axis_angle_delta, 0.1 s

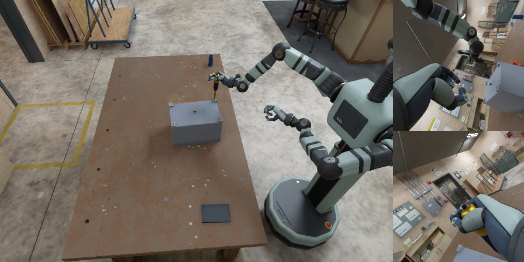R 574 -594 390, 99 1 13, -1 -100 9, 0, tips 13 34 101, 18 37 103, 4 30 100, -10 38 102. L 392 -255 337, 67 -47 -57, -8 72 -69, 6, tips 14 -26 91, 15 -53 92, 5 -37 62, -9 -34 55. Base. Camera 1037 507 1251, -22 -63 -75, -95 33 0

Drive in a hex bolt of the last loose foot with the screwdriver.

right position: 0.0 -0.1 -0.3; rotation: 0.60 -0.73 0.33 0.1; thumb: 0.7 1.9 -0.8; index: -0.5 -2.9 -2.3; middle: 0.0 -0.3 -0.2; ring: 0.0 0.1 0.0
left position: 0.0 0.0 0.0; gripper: 0.6; thumb: 0.0 0.0 0.0; index: 0.0 0.0 0.0; middle: 0.0 0.0 0.0; ring: 0.0 0.0 0.0
base: 0.0 0.0 0.0
